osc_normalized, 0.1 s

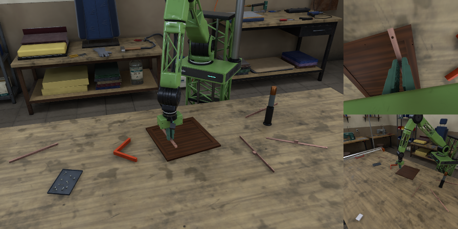R 775 185 69, -1 0 -100, 81 -58 -1, 8. Base. Camera 1756 775 874, -74 -44 -50, -51 86 -1

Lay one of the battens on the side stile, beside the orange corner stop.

[-0.018, -0.041, -0.039, 0.000, 0.000, 0.000, 1.00, 0.000, 0.000, 0.000]
